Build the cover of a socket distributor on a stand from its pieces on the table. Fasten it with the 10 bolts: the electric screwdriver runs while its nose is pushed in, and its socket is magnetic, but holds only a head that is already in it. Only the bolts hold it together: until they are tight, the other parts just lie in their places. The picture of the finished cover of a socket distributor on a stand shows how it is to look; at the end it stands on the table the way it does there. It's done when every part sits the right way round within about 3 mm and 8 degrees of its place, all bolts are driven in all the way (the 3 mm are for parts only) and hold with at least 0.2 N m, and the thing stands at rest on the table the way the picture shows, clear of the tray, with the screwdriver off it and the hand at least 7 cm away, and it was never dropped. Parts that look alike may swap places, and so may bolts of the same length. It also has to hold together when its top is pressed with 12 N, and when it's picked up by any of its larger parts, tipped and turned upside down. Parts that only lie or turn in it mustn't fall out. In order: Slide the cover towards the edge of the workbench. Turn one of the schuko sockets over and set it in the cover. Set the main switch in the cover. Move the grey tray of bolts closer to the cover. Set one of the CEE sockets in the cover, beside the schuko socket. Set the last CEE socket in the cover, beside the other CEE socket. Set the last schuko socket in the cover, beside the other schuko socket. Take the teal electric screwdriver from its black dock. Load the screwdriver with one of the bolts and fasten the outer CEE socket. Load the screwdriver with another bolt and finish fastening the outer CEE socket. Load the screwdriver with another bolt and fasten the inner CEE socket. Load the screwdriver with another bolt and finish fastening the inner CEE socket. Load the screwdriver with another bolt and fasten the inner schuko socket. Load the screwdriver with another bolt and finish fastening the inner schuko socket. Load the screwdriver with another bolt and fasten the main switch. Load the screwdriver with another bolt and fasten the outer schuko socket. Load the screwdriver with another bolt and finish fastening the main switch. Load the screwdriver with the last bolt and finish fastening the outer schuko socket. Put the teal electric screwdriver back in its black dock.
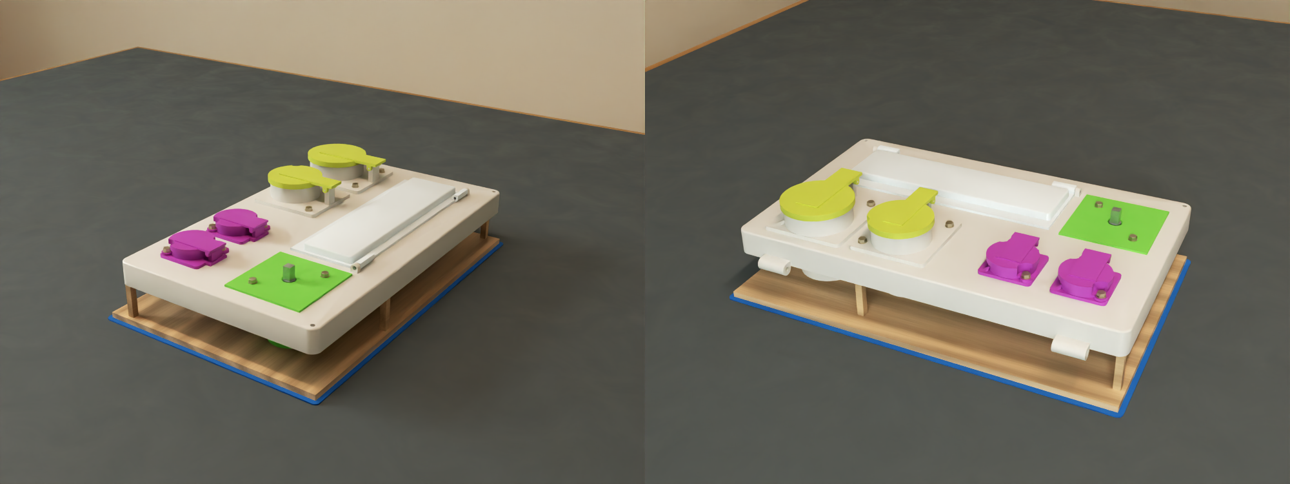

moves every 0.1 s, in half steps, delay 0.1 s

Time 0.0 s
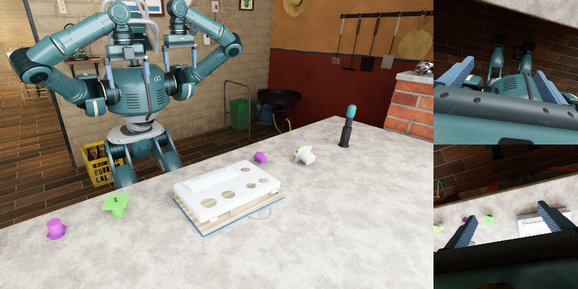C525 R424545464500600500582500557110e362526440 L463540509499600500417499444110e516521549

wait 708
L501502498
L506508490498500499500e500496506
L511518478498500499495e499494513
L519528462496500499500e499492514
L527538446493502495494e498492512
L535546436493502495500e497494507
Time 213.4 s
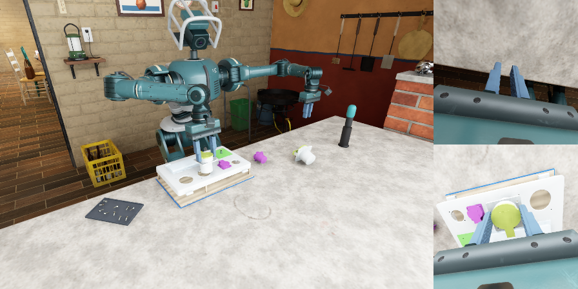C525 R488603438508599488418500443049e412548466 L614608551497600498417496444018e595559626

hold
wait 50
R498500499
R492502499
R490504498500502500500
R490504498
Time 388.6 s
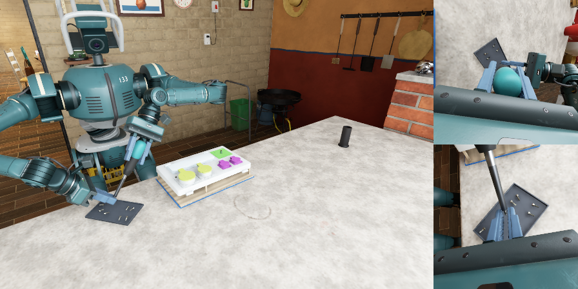C525 R416622406558571540558499419010e312573403 L435593414473575440428442460034e497563504

R481498488503510503500 L502496501
R485498488510534508500 L513488505503496497500
R493500495518556515500 L524478511507494492500
R499500497521566519500e482466502 L536466518511490489500
R500502500520568521500 L545458522513486488500e502452507
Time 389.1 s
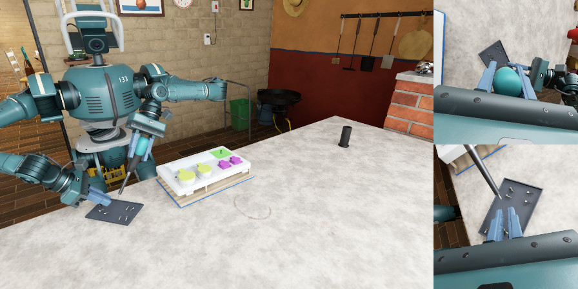C525 R413622404563574526524514404010e306569404 L440589417480579443428448454034e498559505

R498502499522570521500 L553454525517484485500
R497502501522570519500 L560454532520482482500
R496504500521570519500 L567456537522478481500
R496502500522572519500e516500493 L575456540524476477500
R495504502524576522500 L581460544527474474500e492452510
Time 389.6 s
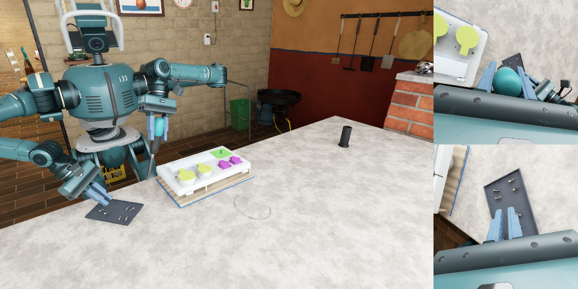C525 R412622405557582501456531416010e308563403 L457577426504591458431472433034e497545507

R495504502525582523500e537502488 L583474545527474474500
R495500502525586523500 L581494544526476476500
R490506505527588525500 L560520532520482482500
R492502505527590525500e561490487 L531528514510490491500
R490502509527590525500 L509524505
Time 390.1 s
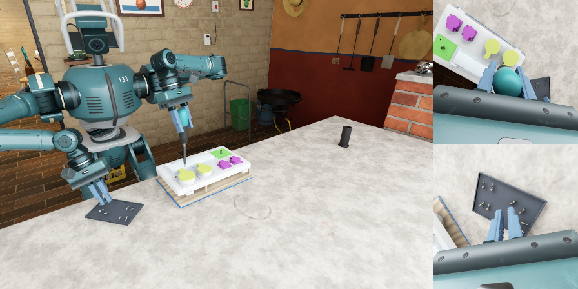C525 R411623406530594486405528485010e321562399 L475577435527594480442499418034e497539509

R489500511527590525500
R490500513525582523500e549494495
R493500512521570519500 L500498500
R494500510516554515500
R495502507513538511500
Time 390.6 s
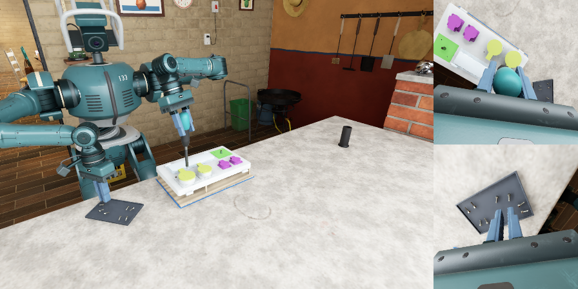C525 R409623409504600496417505555010e333561398 L475579435527594480442499418034e498540509

R497500503508522507500
hold
R500500500500502500500
hold
hold
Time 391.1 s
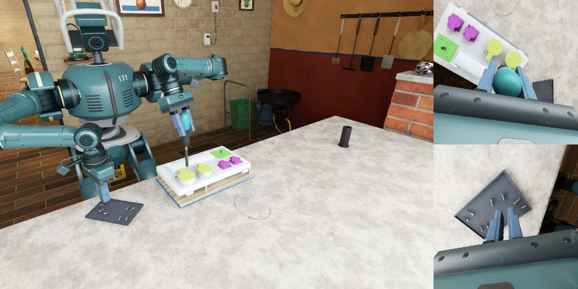C525 R408623409500600499423501564010e334562398 L475579435527594480442499418034e498540509

hold
hold
hold
hold
hold
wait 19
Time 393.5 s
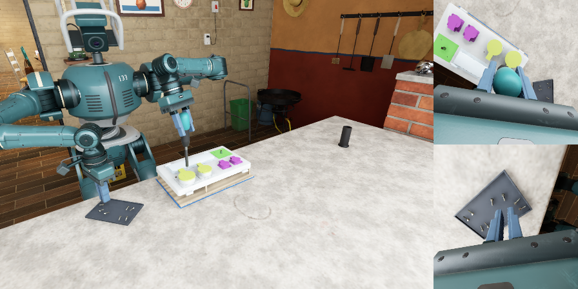C525 R408623409500600499423501564010e334562398 L475579435527594480442499418034e498540509

hold
hold
hold
hold
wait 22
L502504501
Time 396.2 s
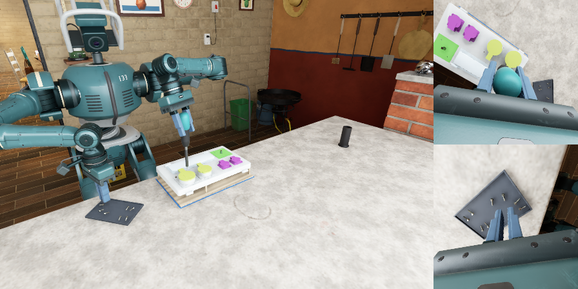C525 R408623409500600499423501564010e334562398 L475579435527594480442499418034e498540509

L504510501
L503514503
L499514502
L500512500
L502512501
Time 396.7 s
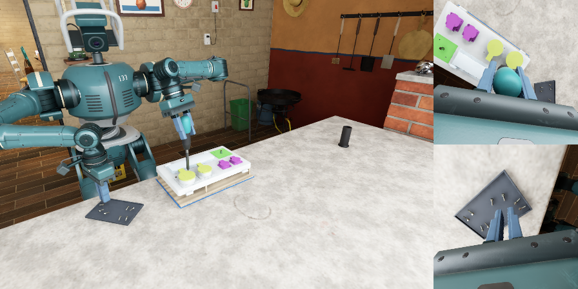C525 R408623409500600499423501564010e334562398 L475582435527594480442499418034e498541510

hold
L500502500
L500498500501500498500
hold
hold
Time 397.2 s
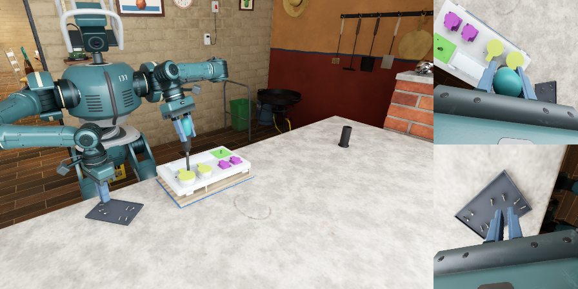C525 R408623409500600499423501564010e334562398 L476584435527594480442499418034e498542510

hold
L500500500
L500504500
L500510500
L500510500
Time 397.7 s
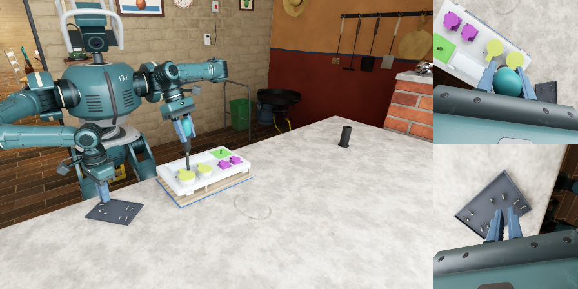C525 R408623409500600499423501564010e334562398 L476584435527594480442499418034e499542510

L500510500
hold
hold
L502506501
hold
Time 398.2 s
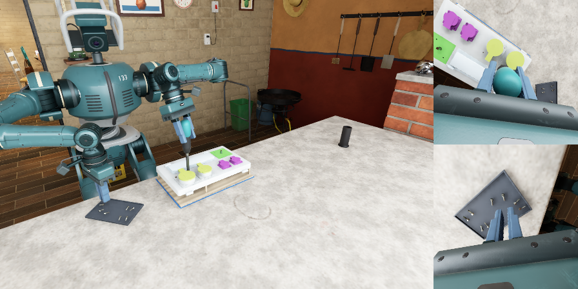C525 R408623409500600499423501564010e334562398 L475585435527594480442499418034e499543510

L502508501
L502510501
hold
hold
hold
